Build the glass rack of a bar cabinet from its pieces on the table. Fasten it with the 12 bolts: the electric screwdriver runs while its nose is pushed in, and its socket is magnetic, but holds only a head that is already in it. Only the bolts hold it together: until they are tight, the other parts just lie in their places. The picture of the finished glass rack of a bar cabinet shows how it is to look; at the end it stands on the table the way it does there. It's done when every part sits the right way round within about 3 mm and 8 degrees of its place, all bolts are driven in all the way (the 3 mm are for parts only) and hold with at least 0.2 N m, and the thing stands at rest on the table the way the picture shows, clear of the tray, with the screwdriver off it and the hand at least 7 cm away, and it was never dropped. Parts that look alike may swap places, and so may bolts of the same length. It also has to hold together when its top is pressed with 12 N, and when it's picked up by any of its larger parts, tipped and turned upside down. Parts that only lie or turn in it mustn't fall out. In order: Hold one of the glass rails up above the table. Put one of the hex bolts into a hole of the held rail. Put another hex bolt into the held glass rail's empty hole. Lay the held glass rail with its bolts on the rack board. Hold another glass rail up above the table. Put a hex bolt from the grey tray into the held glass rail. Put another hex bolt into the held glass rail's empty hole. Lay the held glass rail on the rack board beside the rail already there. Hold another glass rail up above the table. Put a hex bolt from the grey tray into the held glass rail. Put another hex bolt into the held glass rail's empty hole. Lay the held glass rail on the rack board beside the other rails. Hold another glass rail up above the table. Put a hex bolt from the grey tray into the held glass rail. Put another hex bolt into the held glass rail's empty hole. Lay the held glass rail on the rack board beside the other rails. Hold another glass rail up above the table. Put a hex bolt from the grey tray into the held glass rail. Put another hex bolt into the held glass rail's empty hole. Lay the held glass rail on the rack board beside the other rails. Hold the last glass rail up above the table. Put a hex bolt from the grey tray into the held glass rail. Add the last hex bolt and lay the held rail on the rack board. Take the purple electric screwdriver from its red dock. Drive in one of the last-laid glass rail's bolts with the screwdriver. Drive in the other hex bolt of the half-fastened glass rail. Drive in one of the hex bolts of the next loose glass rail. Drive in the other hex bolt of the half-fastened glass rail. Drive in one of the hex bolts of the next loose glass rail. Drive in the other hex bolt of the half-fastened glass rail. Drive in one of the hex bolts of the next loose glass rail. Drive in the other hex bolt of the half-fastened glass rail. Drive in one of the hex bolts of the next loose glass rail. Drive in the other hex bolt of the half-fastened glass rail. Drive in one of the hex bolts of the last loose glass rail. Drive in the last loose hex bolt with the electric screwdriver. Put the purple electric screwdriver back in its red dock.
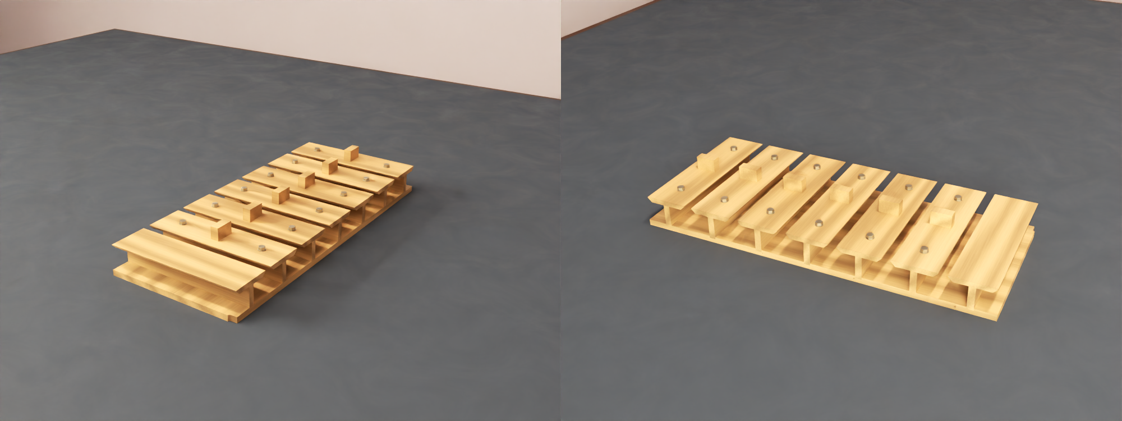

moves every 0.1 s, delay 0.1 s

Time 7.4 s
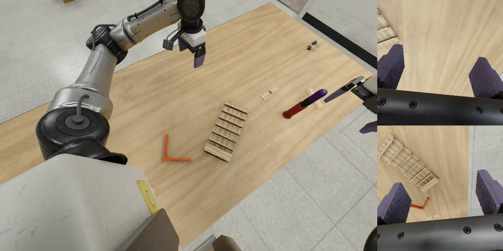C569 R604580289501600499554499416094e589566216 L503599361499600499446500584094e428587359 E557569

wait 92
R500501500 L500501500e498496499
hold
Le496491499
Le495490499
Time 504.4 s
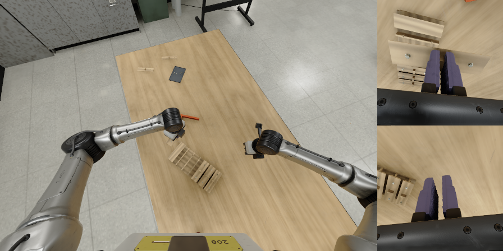C568 R577670283501600501600499500010e642605233 L486667304500600500558500582006e410621276 E500569

B477491489
B484493492
B491496496
hold
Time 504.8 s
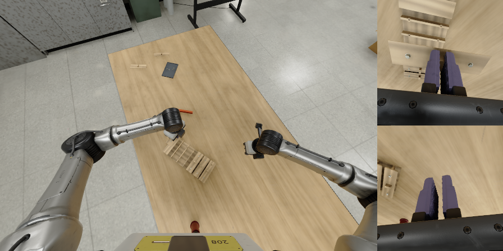C568 R578667281501600501600499501010e642602235 L487664301500600500557500582006e410618274 E500569

hold
hold
hold
hold
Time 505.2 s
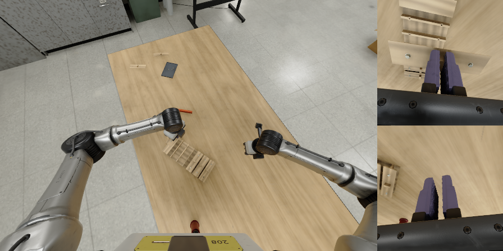C568 R577667283501600501600499501010e642602236 L486664303500600500557500582006e409618274 E500569

hold
hold
hold
hold
hold
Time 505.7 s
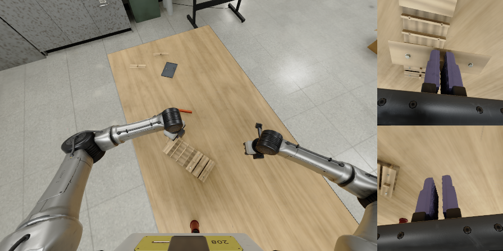C568 R577667283501600501600499501010e642602236 L486664303500600500557500582006e409618274 E500569

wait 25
L501501499
L502504496
L505509492
L509515486
L512521480500501500500
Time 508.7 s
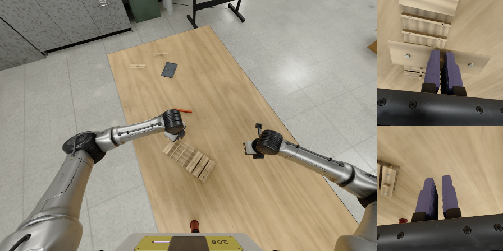C568 R577667283501600501600499501010e642602236 L487666300500600500557500582006e410620273 E500569

L516525475
L517528472
L518530472500501500500
L517531473
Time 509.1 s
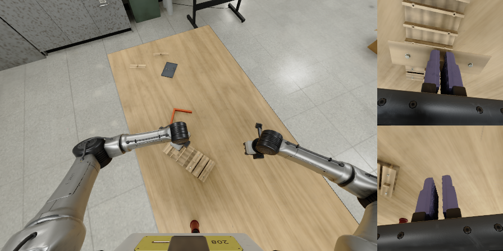C568 R577667283501600501600499501010e642602236 L494677290500600500557500582006e415628269 E500569

L515532476
L512529480
L509525486
L506519492501500500500
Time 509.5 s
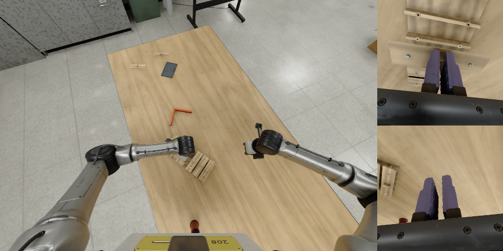C568 R577667283501600501600499501010e642602236 L500690281499600500558500581006e420634264 E500569

L502513496
L501508498
hold
hold
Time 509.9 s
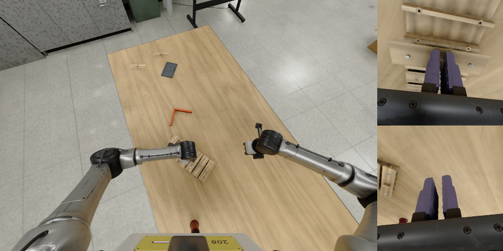C568 R577667283501600501600499501010e642602236 L501695279499600501558500581006e422636263 E500569

hold
hold
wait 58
L500502501
L500507502500500501500
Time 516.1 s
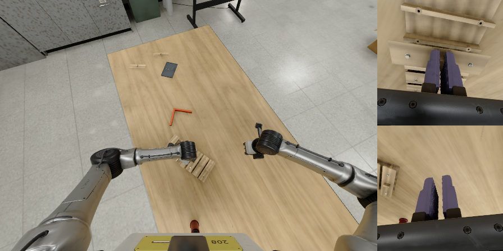C568 R577667283501600501600499501010e642602236 L501696279499600501558500581006e422636263 E500569

L501511503
L502513503
L502512503499500500500
L501509502
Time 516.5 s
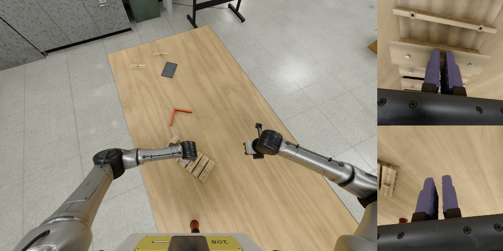C568 R577667283501600501600499501010e642602236 L501701280498600500558501581006e424637262 E500569

L501505501
hold
hold
hold
hold
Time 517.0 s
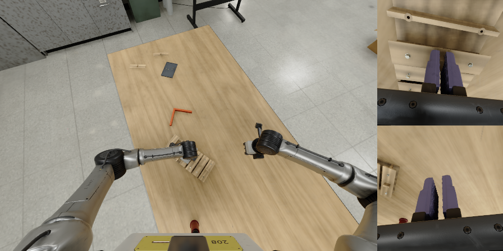C568 R577667283501600501600499501010e642602236 L502702281498600500558501581006e424637262 E500569

hold
hold
hold
hold
hold
hold
hold
hold
hold
hold
hold
hold
hold
hold
hold
hold
hold
hold
hold
L500500500501500500500
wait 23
L500500499500500501500
hold
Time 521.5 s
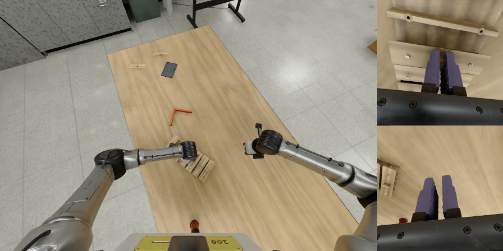C568 R577667283501600501600499501010e642602236 L502702280498600501558501581006e425637262 E500569

hold
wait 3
Le500503496
hold
hold
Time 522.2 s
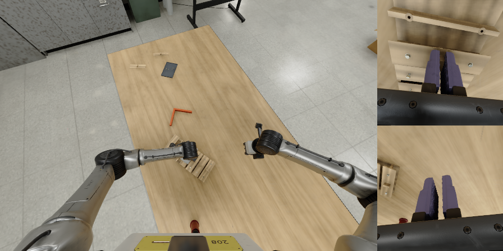C568 R577667283501600501600499501010e642602236 L502702280497600501558501581006e425638261 E500569

hold
hold
hold
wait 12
L499500500500500498500
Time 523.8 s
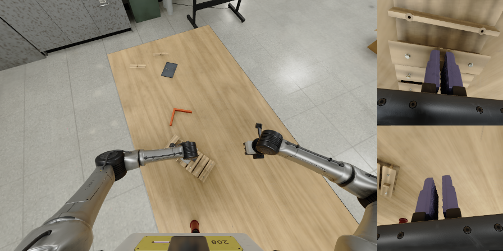C568 R577667283501600501600499501010e642602236 L502702280497600501558501581006e425638261 E500569

L499500500499500497500
hold
hold
hold
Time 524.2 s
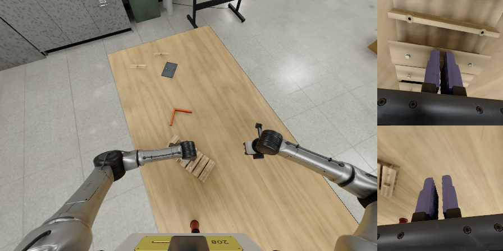C568 R577667283501600501600499501010e642602236 L501702280500600500558500581006e424638261 E500569

hold
hold
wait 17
L500501500
L500503500
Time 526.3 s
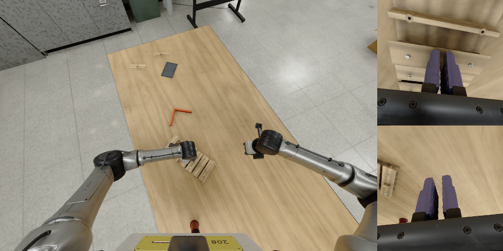C568 R577667283501600501600499501010e642602236 L501702280500600500558500581006e424638261 E500569

L500503500
L500503500
L500503500
L500502500500500500515
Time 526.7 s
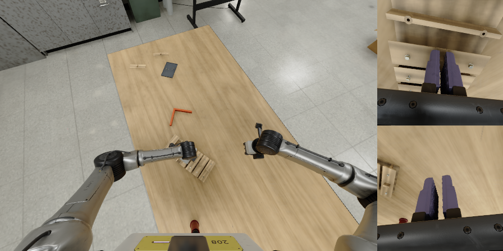C568 R577667283501600501600499501010e642602236 L501703280500600500558500581006e424638261 E500569

L500501500500500500507
hold
hold
hold
